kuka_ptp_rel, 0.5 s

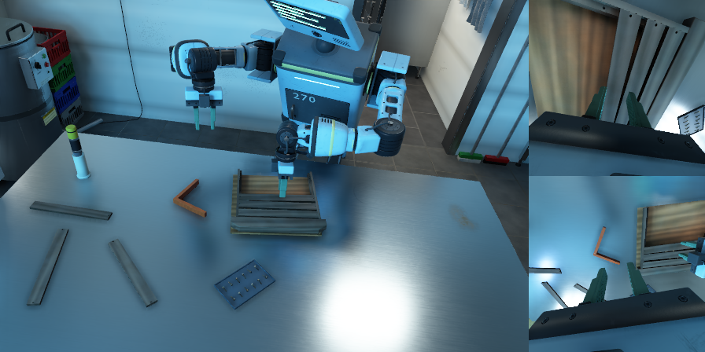R joints 126 45 -72 92 93 -103 18, 562 -259 267, 12 7 -99, -50 86 1, 36. L joints 116 12 -93 90 75 -88 11, 528 13 69, 16 7 -98, 91 38 17, 36. Torso joints 356. Base. Camera 1514 260 937, -74 -24 -63, -36 93 7

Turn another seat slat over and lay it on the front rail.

R: PTP_REL {A1 -0.05, A2 0.09, A3 0.01, A4 -0.01, A5 0.00, A6 0.04, A7 -0.09}
L: PTP_REL {A1 1.18, A2 7.76, A3 4.94, A4 4.01, A5 9.37, A6 -3.51, A7 -4.54}
